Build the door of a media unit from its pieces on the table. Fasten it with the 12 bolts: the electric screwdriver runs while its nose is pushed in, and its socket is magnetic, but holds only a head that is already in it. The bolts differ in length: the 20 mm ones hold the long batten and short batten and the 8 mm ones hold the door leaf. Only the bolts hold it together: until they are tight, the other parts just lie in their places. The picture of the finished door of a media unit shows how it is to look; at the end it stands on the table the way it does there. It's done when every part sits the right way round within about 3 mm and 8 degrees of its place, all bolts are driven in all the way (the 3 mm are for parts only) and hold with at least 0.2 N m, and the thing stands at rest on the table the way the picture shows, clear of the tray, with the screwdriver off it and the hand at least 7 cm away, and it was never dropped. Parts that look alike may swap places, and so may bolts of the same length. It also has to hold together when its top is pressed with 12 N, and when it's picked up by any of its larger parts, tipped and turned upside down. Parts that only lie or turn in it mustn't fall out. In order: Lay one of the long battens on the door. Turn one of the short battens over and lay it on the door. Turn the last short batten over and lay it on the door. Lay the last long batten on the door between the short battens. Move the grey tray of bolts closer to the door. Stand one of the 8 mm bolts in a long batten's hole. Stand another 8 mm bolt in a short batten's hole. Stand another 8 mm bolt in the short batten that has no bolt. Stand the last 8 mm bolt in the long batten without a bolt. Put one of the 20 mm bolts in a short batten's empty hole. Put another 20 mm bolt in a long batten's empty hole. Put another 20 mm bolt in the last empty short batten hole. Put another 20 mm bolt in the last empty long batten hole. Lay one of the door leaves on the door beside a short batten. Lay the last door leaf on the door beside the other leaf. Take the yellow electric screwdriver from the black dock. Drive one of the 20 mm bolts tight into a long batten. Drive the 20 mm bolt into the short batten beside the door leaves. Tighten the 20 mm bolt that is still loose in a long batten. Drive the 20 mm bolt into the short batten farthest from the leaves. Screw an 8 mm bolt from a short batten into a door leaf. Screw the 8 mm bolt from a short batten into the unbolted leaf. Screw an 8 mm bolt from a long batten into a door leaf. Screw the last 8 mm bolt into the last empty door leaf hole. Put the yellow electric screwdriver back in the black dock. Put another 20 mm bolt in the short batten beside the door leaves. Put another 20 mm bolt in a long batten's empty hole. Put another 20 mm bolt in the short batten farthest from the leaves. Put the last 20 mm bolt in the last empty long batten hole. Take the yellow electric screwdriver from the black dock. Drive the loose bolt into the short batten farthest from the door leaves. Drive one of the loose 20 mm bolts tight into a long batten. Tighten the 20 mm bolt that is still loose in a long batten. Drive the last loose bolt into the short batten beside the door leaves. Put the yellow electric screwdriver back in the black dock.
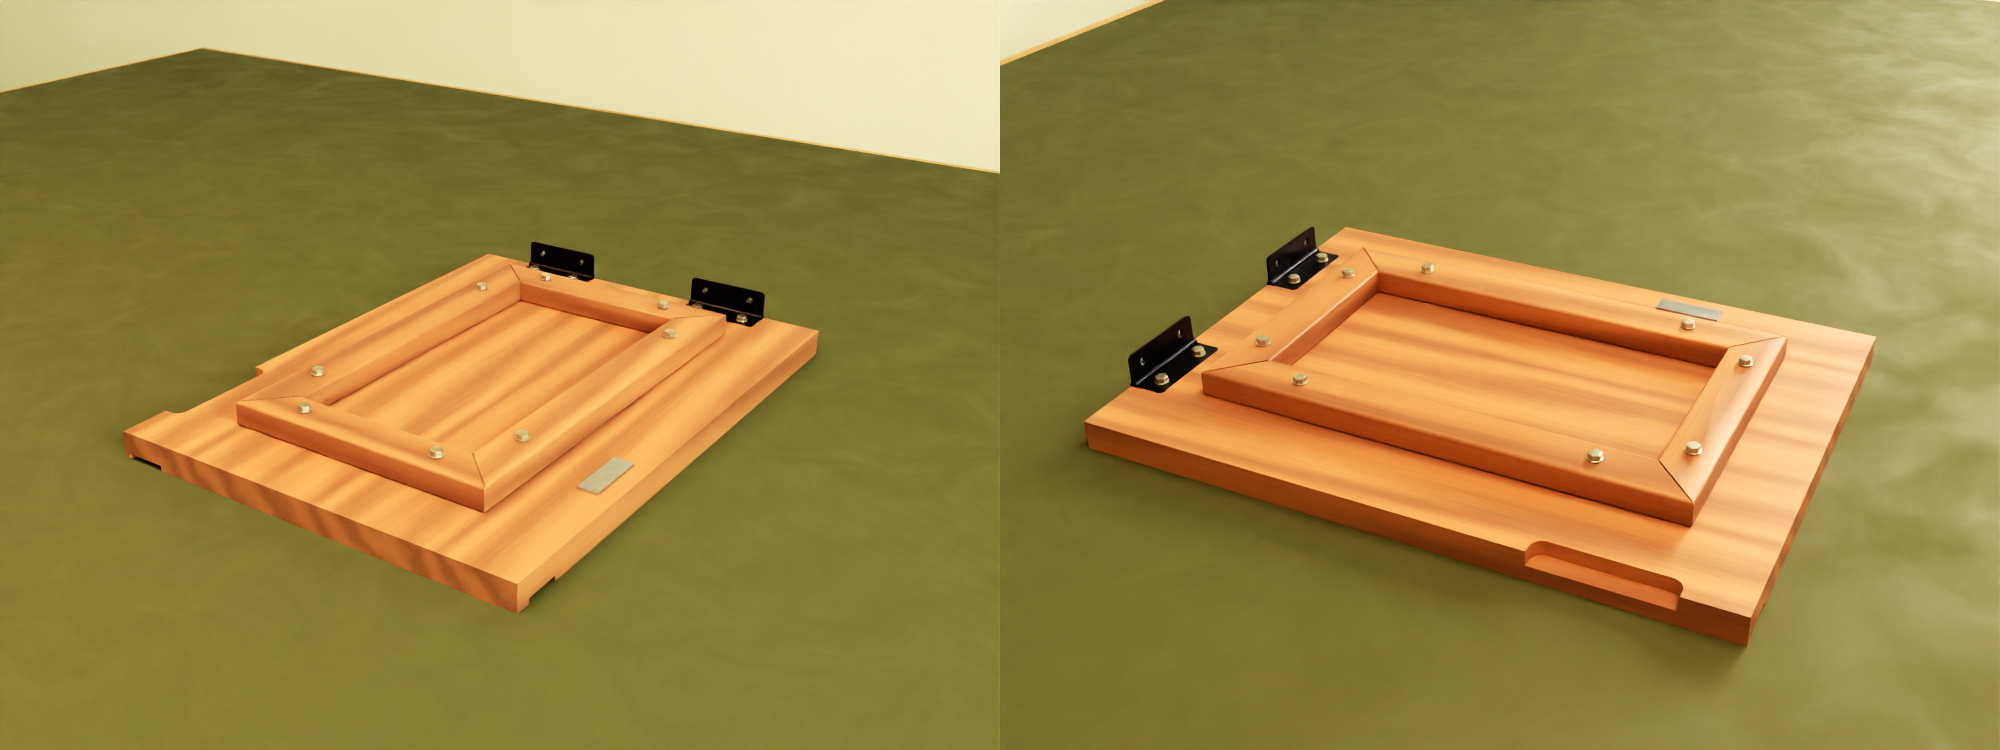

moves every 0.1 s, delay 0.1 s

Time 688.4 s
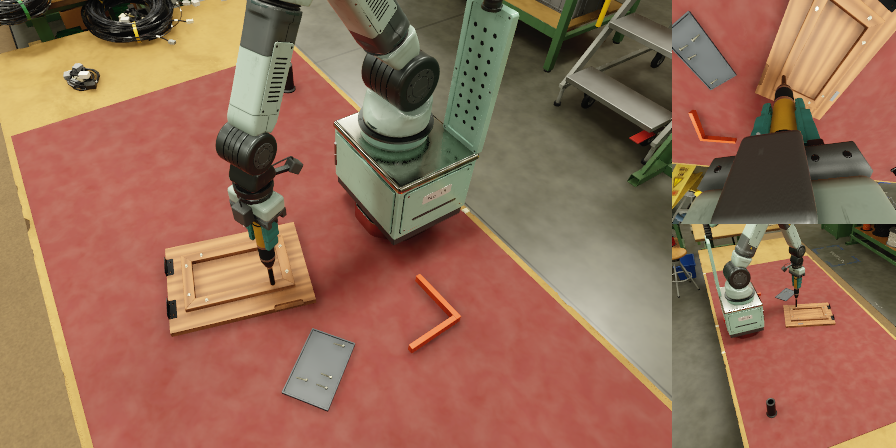C550 R461689400500600500421500561032e489562435

R500502500
R500503500
hold
hold
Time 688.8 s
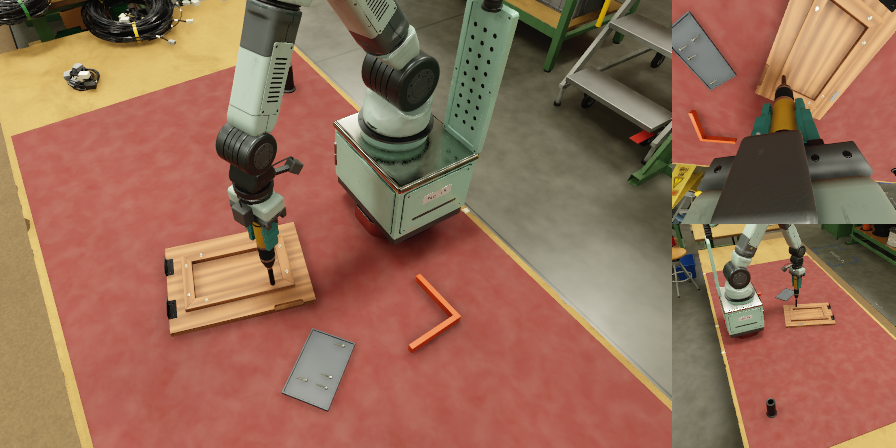C550 R461689400500600500421500561032e489562434

hold
hold
R500503500
hold
